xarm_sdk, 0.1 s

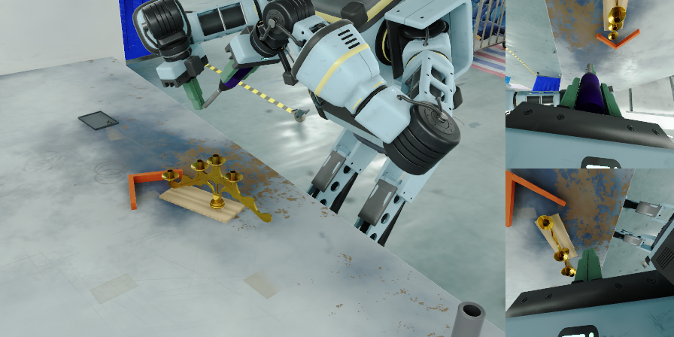R 465 -36 968, -30 10 -95, -89 -38 24, 0. L 442 87 1068, 11 -71 -70, 99 7 8, 36. Base. Camera 1000 1012 1442, -48 -73 -48, -84 54 1
right.set_servo_cartesian([465.5, -36.0, 967.9, 165.6, 12.1, -69.8])
right.set_gripper_position(0)
left.set_servo_cartesian([442.0, 86.5, 1068.0, 173.4, 45.4, 89.5])
left.set_gripper_position(282)
base.move(0.0, 0.0, 0.0)

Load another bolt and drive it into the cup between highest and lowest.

right.set_servo_cartesian([464.9, -35.2, 966.9, 165.5, 12.2, -69.8])
right.set_gripper_position(108)
left.set_servo_cartesian([441.4, 85.4, 1068.4, 173.6, 45.3, 89.6])
left.set_gripper_position(2)
base.move(-0.1, 0.0, 0.0)
